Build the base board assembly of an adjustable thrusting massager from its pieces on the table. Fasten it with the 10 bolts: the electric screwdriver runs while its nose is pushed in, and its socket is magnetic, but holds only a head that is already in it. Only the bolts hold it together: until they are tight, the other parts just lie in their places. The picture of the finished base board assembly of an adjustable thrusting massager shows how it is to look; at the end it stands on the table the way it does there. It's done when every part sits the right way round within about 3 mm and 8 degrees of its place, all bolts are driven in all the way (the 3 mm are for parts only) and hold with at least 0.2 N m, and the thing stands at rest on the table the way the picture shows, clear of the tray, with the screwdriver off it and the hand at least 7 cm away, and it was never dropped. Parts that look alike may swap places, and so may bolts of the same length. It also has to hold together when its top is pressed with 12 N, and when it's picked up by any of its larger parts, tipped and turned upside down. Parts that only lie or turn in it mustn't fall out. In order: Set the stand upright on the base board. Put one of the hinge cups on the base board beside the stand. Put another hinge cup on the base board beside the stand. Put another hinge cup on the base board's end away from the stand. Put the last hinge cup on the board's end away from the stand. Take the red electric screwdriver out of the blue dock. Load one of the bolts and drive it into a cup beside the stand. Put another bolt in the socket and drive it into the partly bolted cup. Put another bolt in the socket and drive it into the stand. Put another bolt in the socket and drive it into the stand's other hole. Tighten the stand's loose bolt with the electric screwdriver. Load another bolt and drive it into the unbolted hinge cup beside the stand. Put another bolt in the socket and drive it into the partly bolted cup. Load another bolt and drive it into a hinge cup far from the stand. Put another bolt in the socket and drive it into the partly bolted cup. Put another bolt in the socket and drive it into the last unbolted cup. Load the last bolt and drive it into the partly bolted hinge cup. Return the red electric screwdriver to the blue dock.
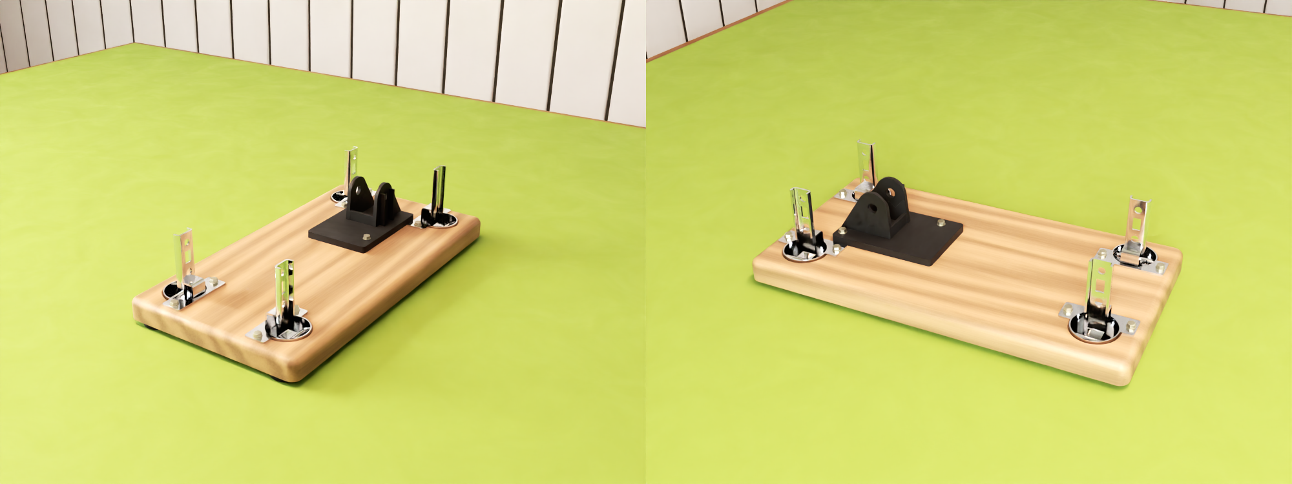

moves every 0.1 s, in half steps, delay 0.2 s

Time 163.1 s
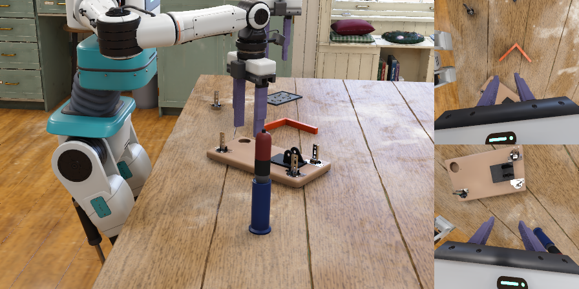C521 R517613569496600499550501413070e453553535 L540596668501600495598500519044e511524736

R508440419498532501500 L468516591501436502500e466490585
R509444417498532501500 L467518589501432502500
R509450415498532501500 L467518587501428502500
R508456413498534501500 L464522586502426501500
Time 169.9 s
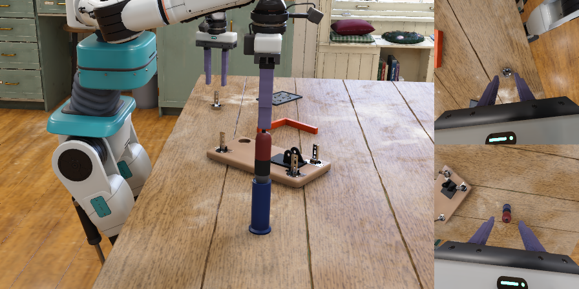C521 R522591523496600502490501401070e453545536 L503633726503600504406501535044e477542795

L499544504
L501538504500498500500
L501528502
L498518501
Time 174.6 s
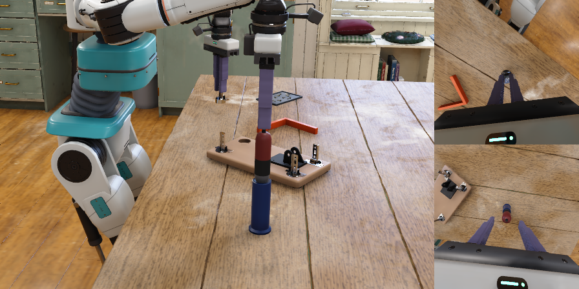C521 R522591523496600502490501401070e454546536 L505634709505600503447500585015e495541781

L516492426498584501500
L515492424498584499500
L518492425498582499500
L520488425500582500500
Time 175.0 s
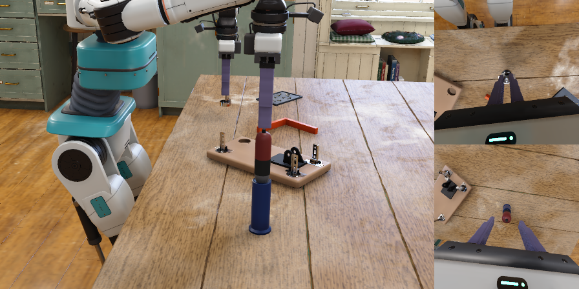C521 R522591523497600502490501401070e453546536 L508631692504600499509500600015e506539765

L518484427500584500500
L516484428498584499500e516494436
L516486428498582499500
L518486427498582501500
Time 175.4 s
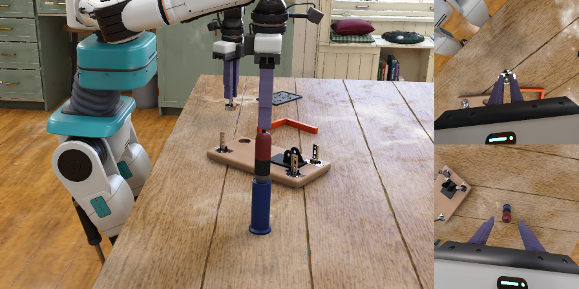C521 R522591523496600502490501401070e453546536 L510629676503600497567500574015e513539749

L518488427500584500500
L520488427499584498500
L518488427498582499500
L518488425498582501500
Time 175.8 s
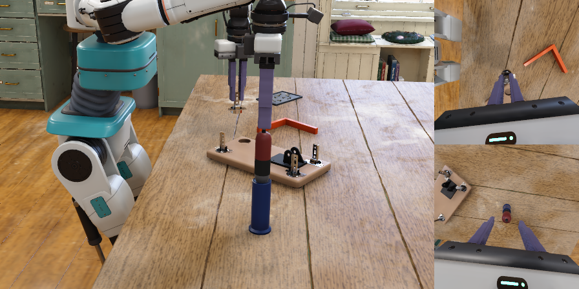C521 R522591523496600502490501401070e453546536 L514626661500600496598501519015e515539733

L515492430500578500500
L513500439499570498500
L509510454498554499500
L504524474498530499500
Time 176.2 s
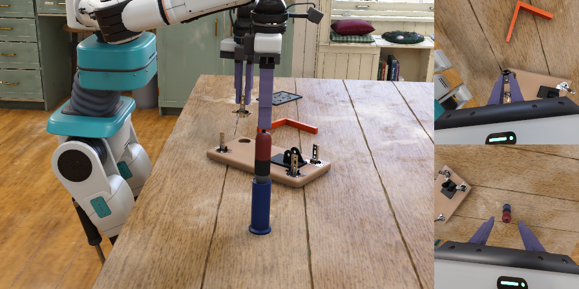C521 R522591523496600502490501401070e453546536 L518623646496600497591502458015e515542718

L501530489499512498500
L501524498500504500500
L502514499
hold
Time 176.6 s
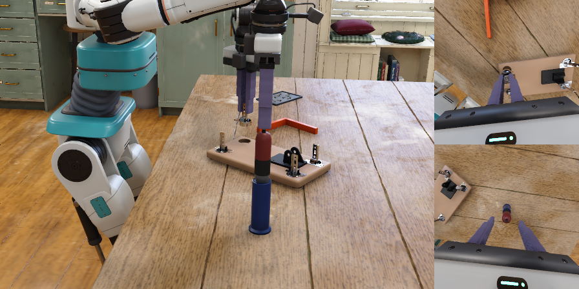C521 R522591523496600502490501401070e453546536 L520628640496600497576501435015e514546711

hold
hold
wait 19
L500502500498500501500
L500506500495500503500
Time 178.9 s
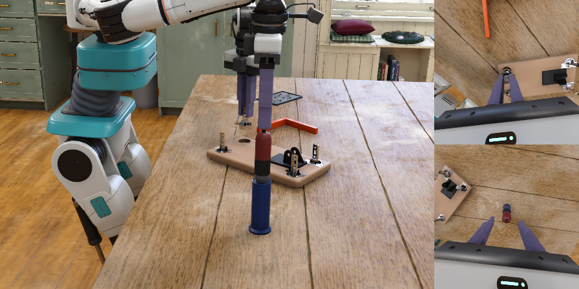C521 R522591523496600502490501401070e453546536 L520630640496600497576501435015e514547711

L501512502491500506500
L501518504487500512500
L503522503483500515500
L503524503481500515500
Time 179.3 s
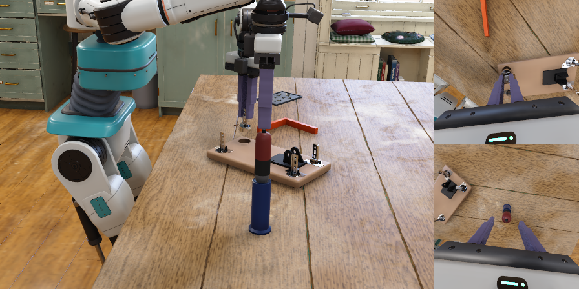C521 R522591523496600502490501401070e453546536 L520632640492599492576501435015e515549714

L502520501483500515500
L502514501488500509500
L502510501493500506500
L500510500
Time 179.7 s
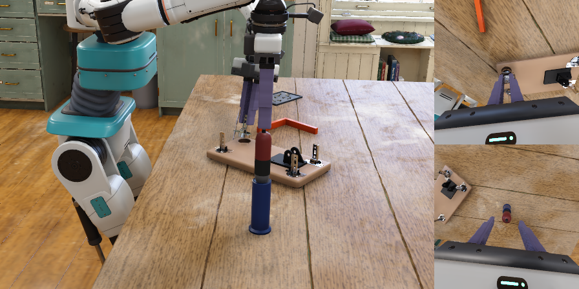C521 R522591523496600502490501401070e453546536 L521636641481596479575501434015e516556722

L500510500
L501510502
L501508502501500498500
L500504500507500494500
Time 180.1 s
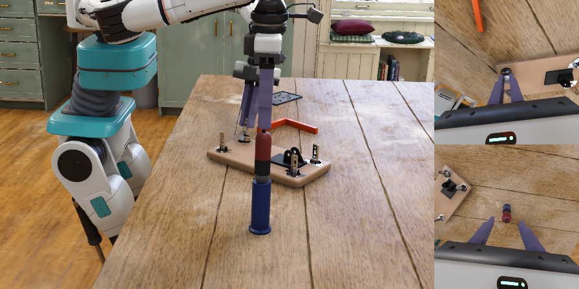C521 R522591523496600502490501401070e453546536 L521639641479595478575501434015e515558723

L498502499510500491500
L497502497513500488500
L497504497515500486500
L495504495515500486500
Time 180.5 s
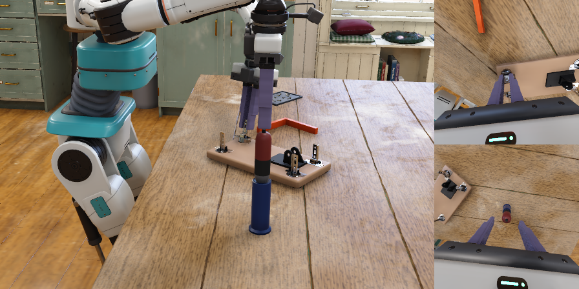C521 R522591523496600502490501401070e453546536 L521640641485597483576501434015e515557721

L495504495515500488500
L497504495512500491500
L497504495507500494500
L497506497
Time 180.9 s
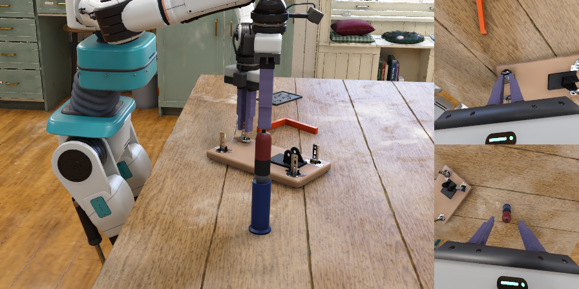C521 R522591523496600502490501401070e453546536 L520641640495600495576500434015e514554712

L498506499
L498506499
L498504499501500502500
hold
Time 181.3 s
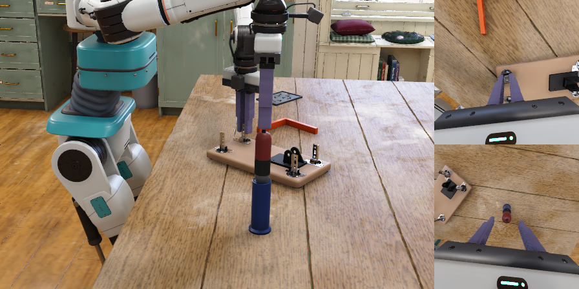C521 R522591523496600502490501401070e454546536 L520642640497600497576500435015e514554710

hold
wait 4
L498502499500500500515
hold
hold
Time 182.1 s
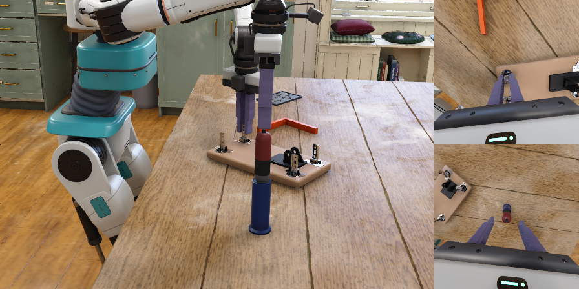C521 R522591523496600502490501401070e453546536 L520642640497600497576501435015e513554709

hold
hold
hold
hold
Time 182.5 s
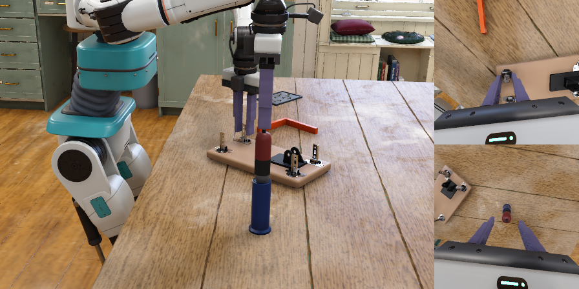C521 R522591523496600502490501401070e453546536 L519642639497600497576501435030e513554709

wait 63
R500504500 L500496500
R500510500 L500488500
R498522501498500501500 L501476502e502478506
R496538501 L502462506
R498552501 L503458518500492500480
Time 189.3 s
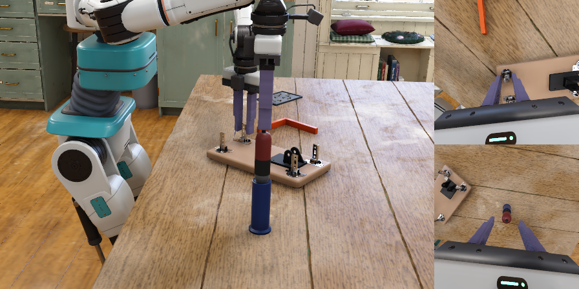C521 R522592523496600502490501401070e453546536 L519641639497600497576501435030e514553709

R502564499 L508466539500482500500
R502568499 L514478562500474500500
R501566498 L520490584501466502500
R501558498 L523498595501460502500
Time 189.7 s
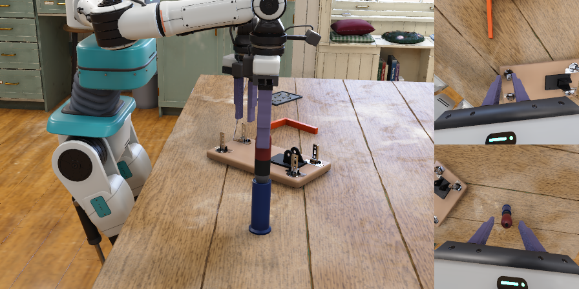C521 R522603523496600501490501401070e451549535 L520633644498600497580500440024e515547715

R500546500 L524500599500460500500
R500532500 L524498599500460500500
R500520500499500498500 L526498599501458502500
R500512500499500498460 L525500597501458502500
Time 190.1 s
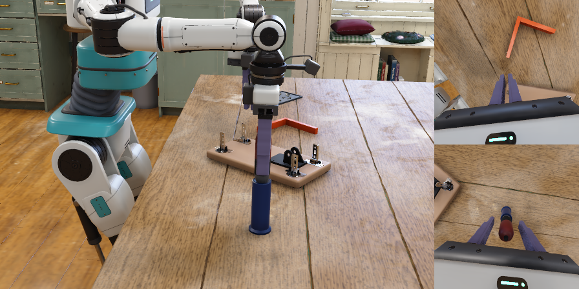C521 R522617523496600501490501401070e451553535 L525631664499600496594500465010e516545734

R500504500500500500460 L523500597502460501500e477490578
R500500500500500500460 L523500597502460499500
L523498597500460500500
R500500500500500500460 L523498597501460502500
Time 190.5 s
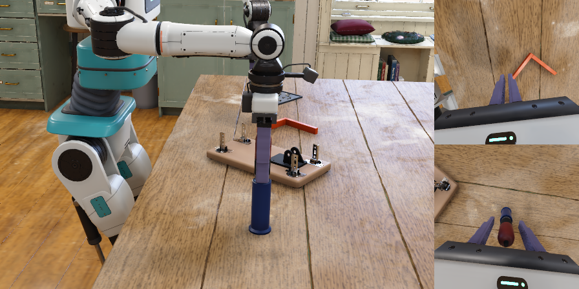C521 R522619523497600501490500401070e450553535 L530631685499600495600500497010e511543754

R500498500500500500460 L524496599502458501500
L526496599502458499500
L525496597500460500500
L525498597500460500500e461496547
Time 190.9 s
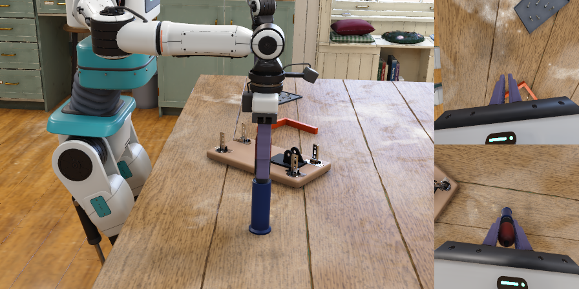C521 R522620523497600501490501401033e450553535 L535631706501600495596501529010e503543771

L525498597502458499500
L526498599502458499500
L524500599500460500500
L523500597500460500500
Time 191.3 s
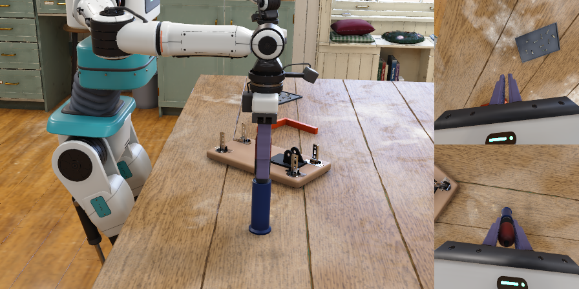C521 R522620523497600501490501401033e450554535 L541630727503600495582501558010e494543782

L523498595502460501500
L521500588502462501500
L517506574502468499500
L512510555501478498500
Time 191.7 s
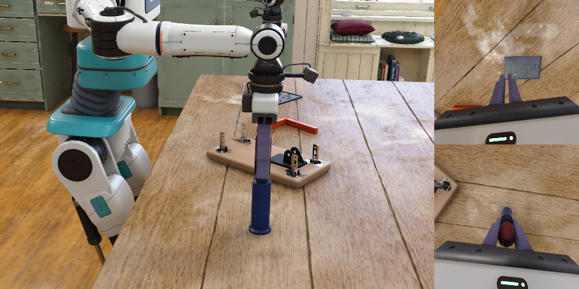C521 R522619523497600501490501401033e450554535 L546630749503600496560501580010e486545789

L508512529501488498500
L503512510
hold
L500500500500500500500
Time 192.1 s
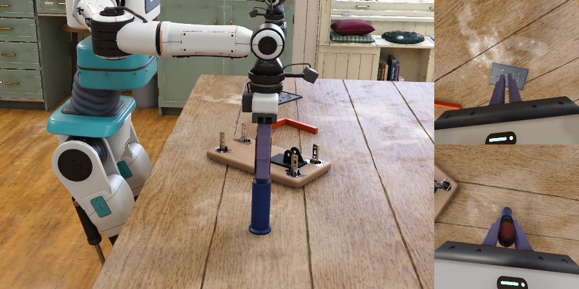C521 R522619523497600501490501401033e450554535 L549632761504600497544501590010e484546791

hold
hold
hold
hold
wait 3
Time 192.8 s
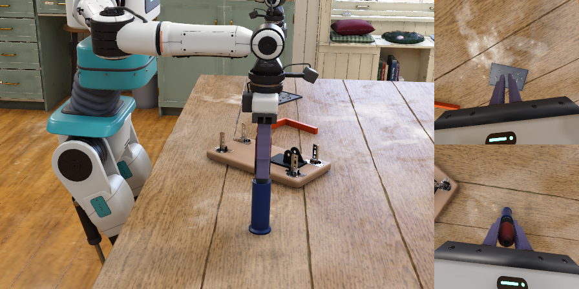C521 R522619523497600501490501401033e450554535 L550632761504600497544501590010e484546791

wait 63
L501500498500502500503
R500492500 L503508489500510500503e511494493
R500480500e500498500 L505518480500522500503
R500462500 L511532470500536500503e524508481
R499444498 L514544465500546500496
R500432500 L511546470500536500500
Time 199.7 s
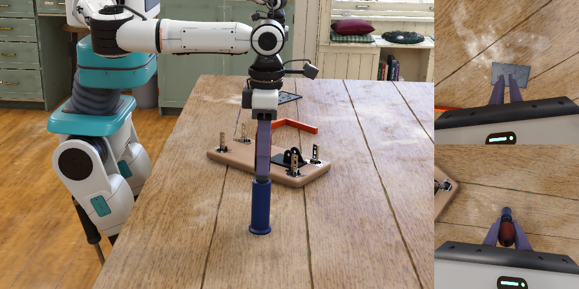C521 R522617523497600501490500401033e450553535 L550636758504600497555501584013e486546790

R498436501 L502548485500520500500
R501434502 L503534495499510498504
R501434504 L500522500
R500438508 L498510501500500500500
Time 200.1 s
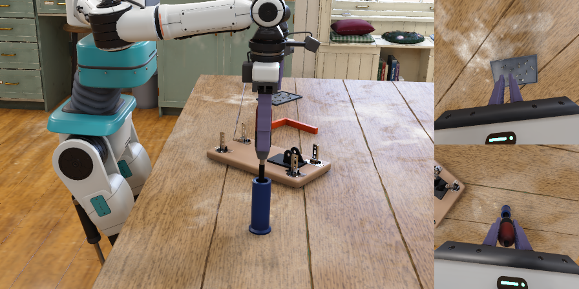C521 R522603523497600501490500401033e450549535 L552645753502600496572501569010e491550785

R499446521
R498462548
R496478573
R495488592500502500500
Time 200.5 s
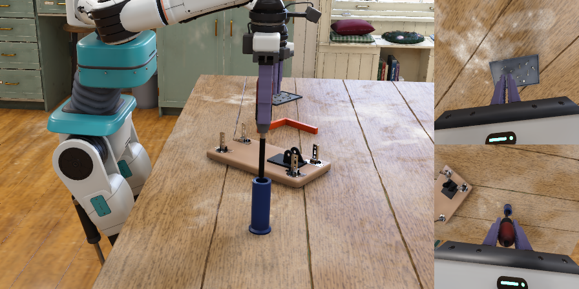C521 R522590526497600501490500401033e452546535 L552647753503600496573501568007e492551785

R495496600
R494498605502502501500
R495496607
R495494607
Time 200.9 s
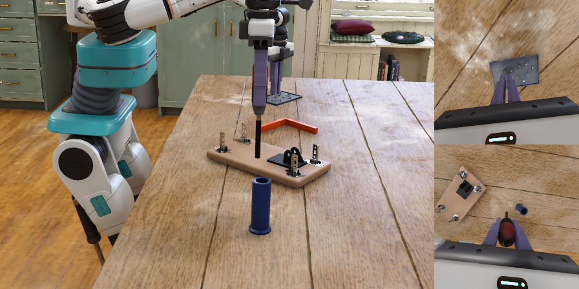C521 R521588547497600500489499401033e452546535 L552647753503600496573501568007e492551785

R497496606502502501500
R497496606
R497496606502502499500e539486521
R498494604e539476523 Le502496499
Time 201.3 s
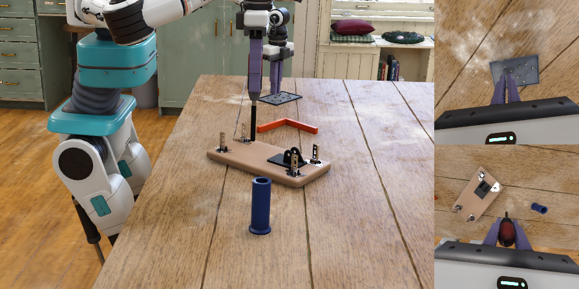C521 R520588571496600501487500401033e458547537 L552647753503600496573501568007e492551785

R498492602
R498494602502502501500e548470533
R500496601
R500494601500502500500
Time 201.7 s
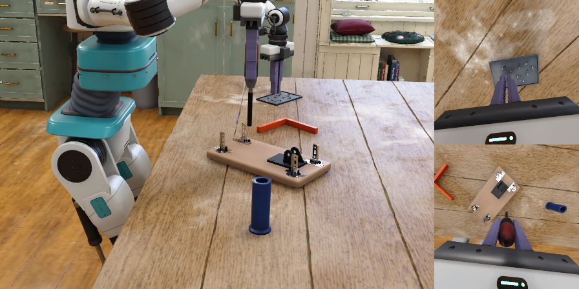C521 R519587594497600501486500401033e467543543 L552647753503600496573501568007e492550785

R498496602e554484550
R496496602
R493496601502502499500
R494496603
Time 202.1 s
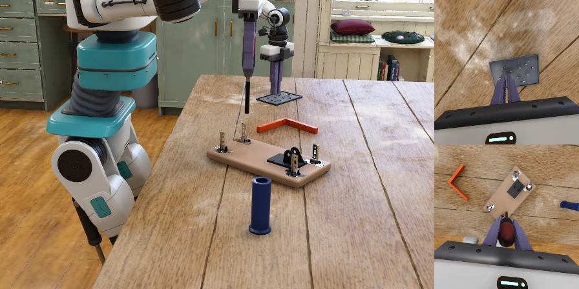C521 R519586617496600500485500401033e480538553 L552647753503600496573501568007e492550785

R494494603
R494496603500502500500
R494496603
R496498602502502499500
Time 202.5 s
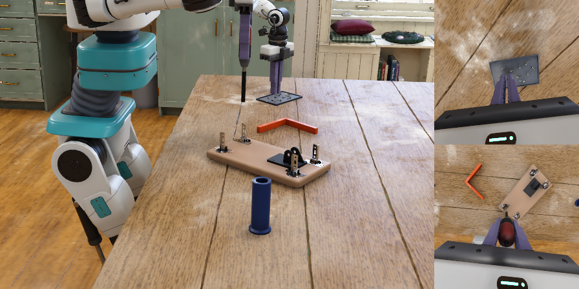C521 R518585640496600501484500401033e491535568 L552647753503600496573501568007e492550785

R496498602
R497494598
R495490590501502498500
R497492567
